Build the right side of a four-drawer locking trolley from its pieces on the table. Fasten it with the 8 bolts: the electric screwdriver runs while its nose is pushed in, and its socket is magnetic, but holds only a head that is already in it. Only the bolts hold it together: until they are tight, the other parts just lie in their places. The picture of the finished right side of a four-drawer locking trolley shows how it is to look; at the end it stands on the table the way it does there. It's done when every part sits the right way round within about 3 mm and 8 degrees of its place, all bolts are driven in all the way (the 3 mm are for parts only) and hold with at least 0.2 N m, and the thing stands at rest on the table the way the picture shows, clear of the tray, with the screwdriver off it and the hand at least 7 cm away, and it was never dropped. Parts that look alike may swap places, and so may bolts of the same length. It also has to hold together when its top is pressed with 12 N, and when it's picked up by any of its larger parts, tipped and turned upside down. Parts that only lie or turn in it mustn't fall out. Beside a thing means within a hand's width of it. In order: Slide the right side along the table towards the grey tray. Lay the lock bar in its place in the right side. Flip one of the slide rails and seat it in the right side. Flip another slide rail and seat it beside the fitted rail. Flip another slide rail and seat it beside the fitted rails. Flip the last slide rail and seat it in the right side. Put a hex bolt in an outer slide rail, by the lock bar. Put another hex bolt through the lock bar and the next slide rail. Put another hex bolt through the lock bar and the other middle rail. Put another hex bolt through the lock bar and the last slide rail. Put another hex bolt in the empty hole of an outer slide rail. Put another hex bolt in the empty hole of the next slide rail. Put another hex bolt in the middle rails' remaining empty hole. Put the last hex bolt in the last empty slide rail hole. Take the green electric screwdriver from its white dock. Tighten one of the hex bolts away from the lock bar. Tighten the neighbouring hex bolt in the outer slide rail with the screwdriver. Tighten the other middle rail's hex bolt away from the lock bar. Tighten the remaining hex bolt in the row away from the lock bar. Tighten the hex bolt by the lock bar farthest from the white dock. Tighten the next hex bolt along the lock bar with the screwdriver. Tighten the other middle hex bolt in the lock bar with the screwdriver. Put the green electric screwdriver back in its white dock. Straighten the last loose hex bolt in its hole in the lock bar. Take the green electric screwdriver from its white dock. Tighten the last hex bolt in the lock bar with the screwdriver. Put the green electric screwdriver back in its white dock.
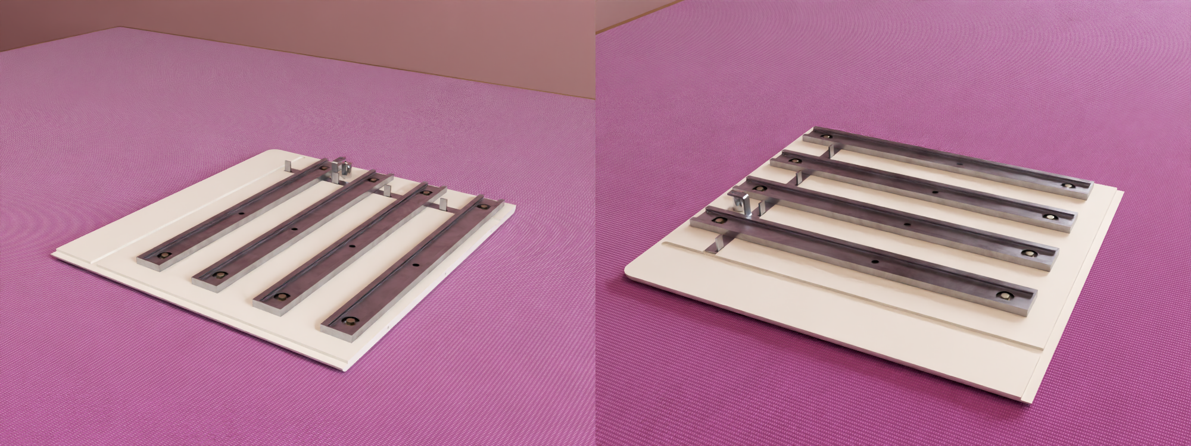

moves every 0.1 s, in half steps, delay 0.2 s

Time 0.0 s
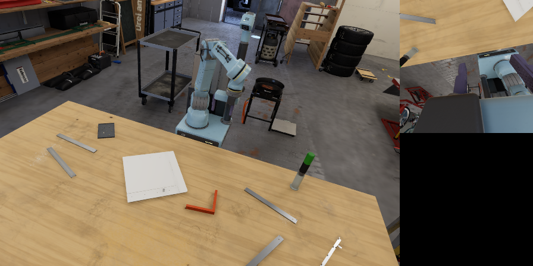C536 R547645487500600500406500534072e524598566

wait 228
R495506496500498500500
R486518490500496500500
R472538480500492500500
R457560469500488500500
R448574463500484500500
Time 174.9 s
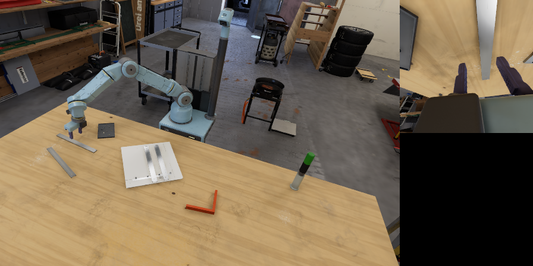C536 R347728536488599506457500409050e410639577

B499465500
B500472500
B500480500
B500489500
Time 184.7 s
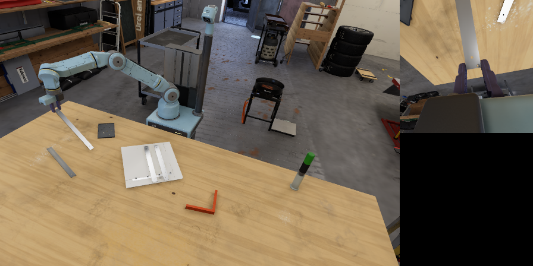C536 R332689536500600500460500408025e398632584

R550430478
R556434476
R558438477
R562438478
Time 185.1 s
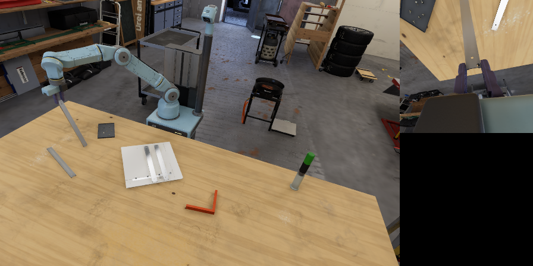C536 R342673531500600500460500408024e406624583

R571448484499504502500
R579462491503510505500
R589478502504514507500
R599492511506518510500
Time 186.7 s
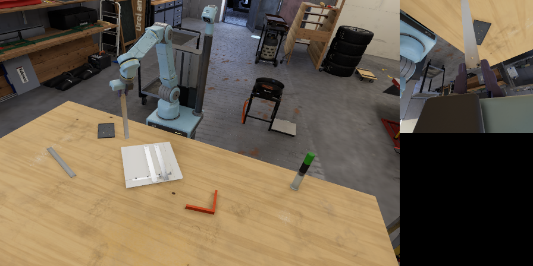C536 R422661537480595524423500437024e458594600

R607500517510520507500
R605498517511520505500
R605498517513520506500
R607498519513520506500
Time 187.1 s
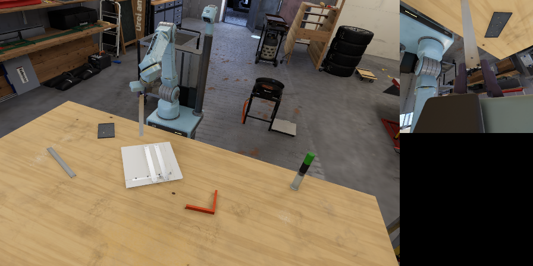C536 R447661542479591536413500451024e465593602

R601498518512520503500
R589498516512518503500
R570500511510514503500
R546500507506510500500
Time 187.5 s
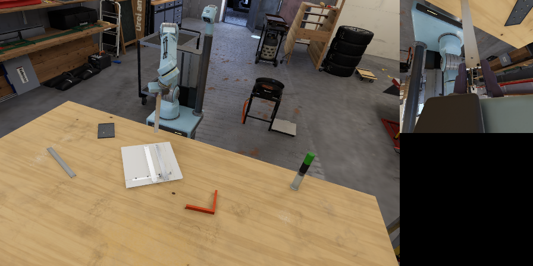C536 R467661546481587546407499462024e467593601

R520500502
hold
hold
R500498500
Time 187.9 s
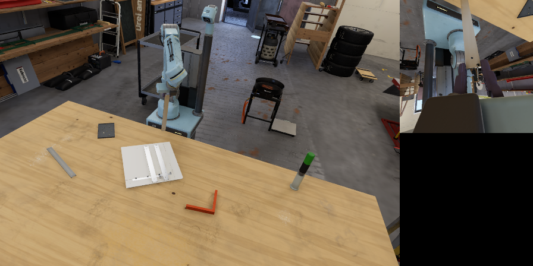C536 R475661547483585550405500468024e469594598

hold
R501510498
R501528496
R509534475502500501500
R520524443
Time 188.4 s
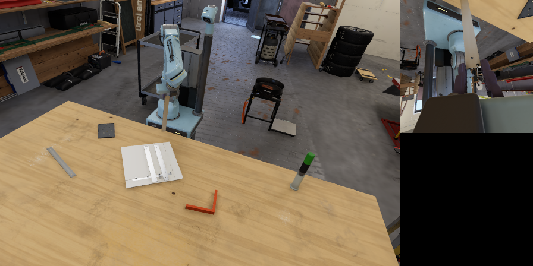C536 R475664547483585550405500468024e468594597

R526514420e484528417
R530508415
R528510414
R527516416
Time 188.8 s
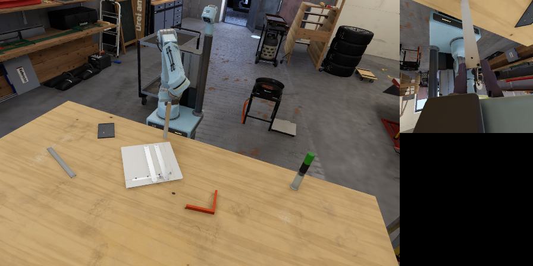C536 R480667532483585551405500468024e466600580

R527520416
R527524416
R526528420
R523534423
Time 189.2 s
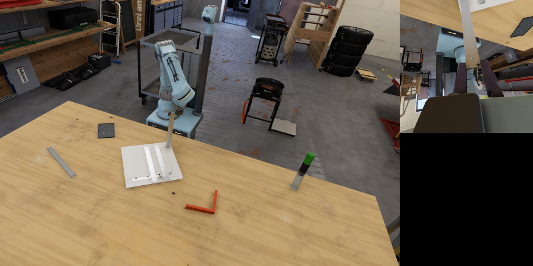C536 R487671513483584551405500468024e468610562

R523542423496500499500
R525548426494500498500
R527552426489500495500
R527554426481500493500
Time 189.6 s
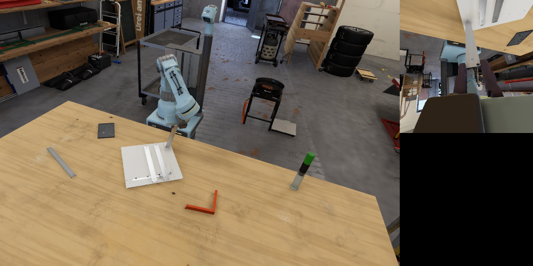C536 R492679496483585549405500468024e473623547

R524558430475500491500
R522560436474500491500
R520566441474500491500
R520574443472500490500
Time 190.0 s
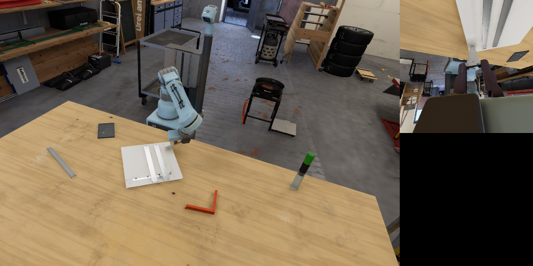C536 R498692481488593536405500467025e475634538

R516578449472500490500e478526481
R513582454472502490500
R511584461472502490500
R512586470472500490500
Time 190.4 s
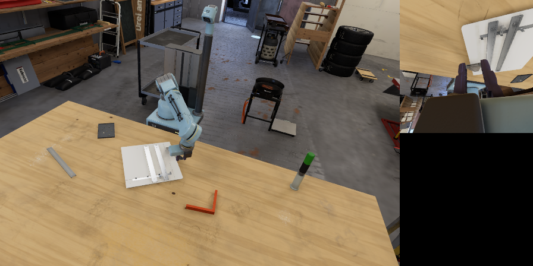C536 R501710470494598517405500468024e472641534

R508584477477500492500
R505576481485500496500
R503558488
R502546492
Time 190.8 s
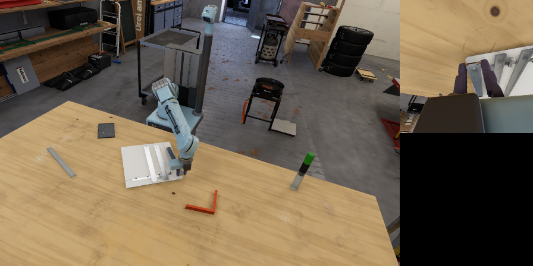C536 R503728464500600502405500468024e469646530

R501534496
R501524498e491514493
R499512502498500499500
hold
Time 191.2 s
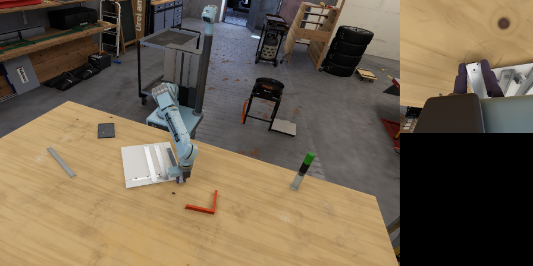C536 R504736463499600501405500468024e469651528

hold
hold
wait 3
R500502500500500500515
R500502500500500500509
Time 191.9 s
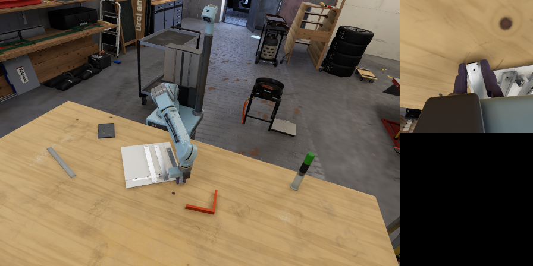C536 R504736463500600500405500468024e468651528

hold
hold
R500498500500500500503
R502494499
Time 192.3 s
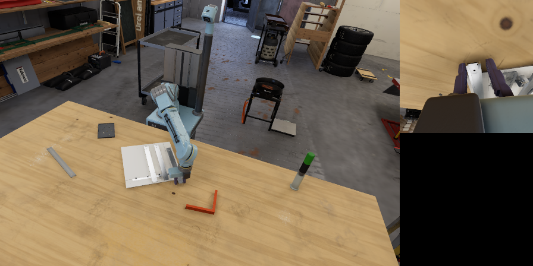C536 R504736463500600500405500468033e468651528

R504484499
R502468501
R500456500
R500456500
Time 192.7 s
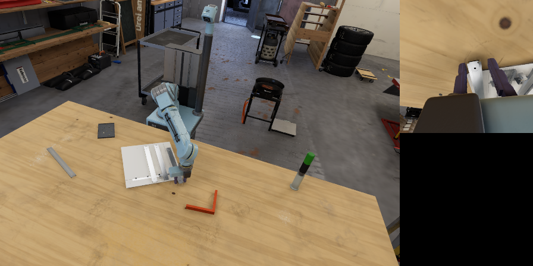C536 R504733463500600500405500468036e468649529

R500468500
R500484500
R500496500
hold
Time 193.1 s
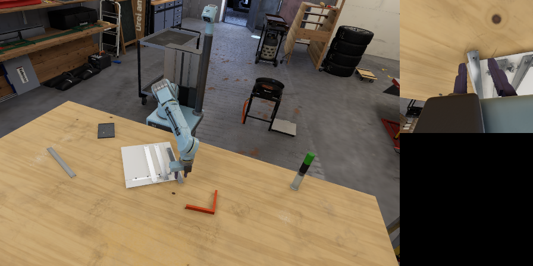C536 R504725463500600500405500468036e469645531

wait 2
R498500506500500500514
R494500523502500501500
R490500543504500501500
R486500567504500501500
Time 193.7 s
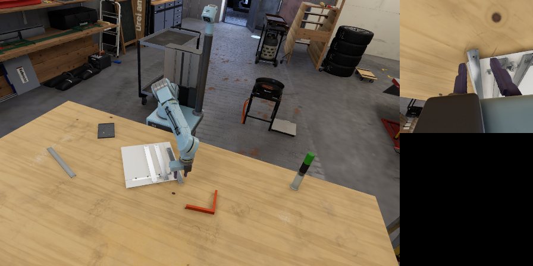C536 R504726465500600501405500468051e468644532

R478500585506500502500
R475500597508500502500
R477502599510500503500e470454541
R478502600510500503500
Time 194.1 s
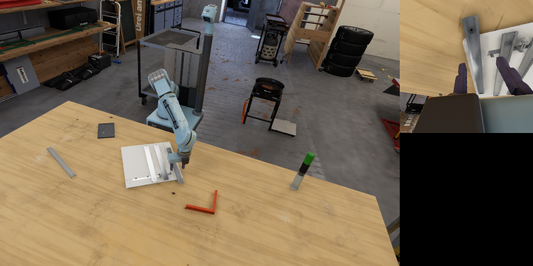C536 R499726483498600505405500468050e462633539

R480500596508500502500
R482500595508498502500
R482500586508498502500
R487502561506500502500
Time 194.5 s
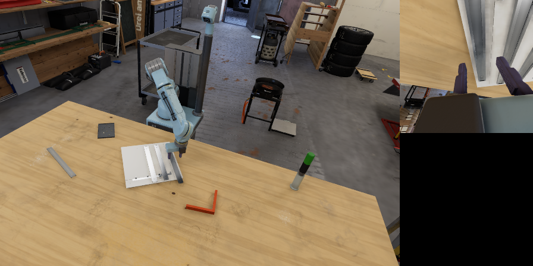C536 R495726505497599511405500468050e458623548

R489502539
R496502515502500501500
hold
R500500500
